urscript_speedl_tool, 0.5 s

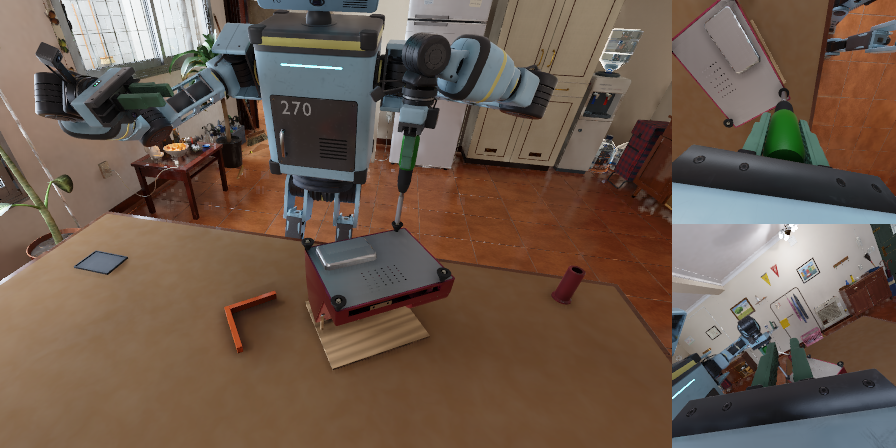R -288 128 567, 97 -10 -21, -17 34 -93, 18. L 170 273 684, 0 100 -1, 36 1 93, 38. Base. Camera 649, 2 55 83, 100 -3 0

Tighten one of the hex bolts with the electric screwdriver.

speedl(in_tool([0.000, 0.000, 0.000, 0.00, 0.00, 0.00]), a=5) # right
rq_move(213) # right
speedl(in_tool([-0.001, -0.001, 0.006, 0.00, 0.00, 0.00]), a=5) # left
rq_move(255) # left
set_base([0.000, 0.000, 0.000])
